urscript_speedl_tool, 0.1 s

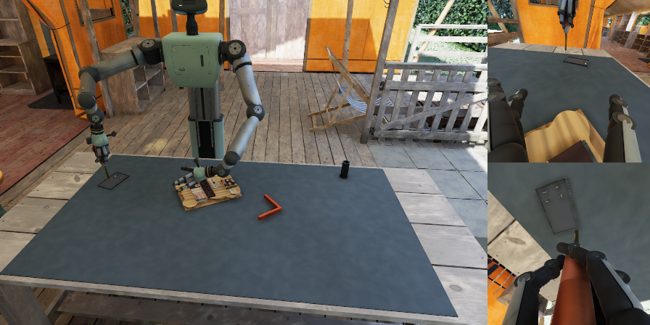R -731 800 1370, -12 99 -3, 81 8 -59, 24, tips 0 -11 142, 23 -9 143, 0 31 147, -23 -1 145. L -335 895 1351, -97 21 9, 10 0 100, 126, tips 0 76 145, 23 -102 130, 0 -74 147, -23 -102 129. Base. Camera 987, 0 52 86, 100 0 0

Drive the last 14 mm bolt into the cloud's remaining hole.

speedl(in_tool([0.000, 0.000, 0.000, 0.00, 0.00, 0.00]), a=5) # right
rq_move(236) # right
set_thumb([0.000, 0.000, 0.000]) # right
set_index([0.000, 0.000, 0.000]) # right
set_middle([0.000, 0.000, 0.000]) # right
set_ring([0.000, 0.000, 0.000]) # right
speedl(in_tool([0.000, 0.000, 0.000, 0.00, 0.00, 0.00]), a=5) # left
rq_move(0) # left
set_thumb([0.000, 0.000, 0.000]) # left
set_index([0.000, 0.000, 0.000]) # left
set_middle([0.000, 0.000, 0.000]) # left
set_ring([0.000, 0.000, 0.000]) # left
set_base([0.000, 0.095, -0.01])
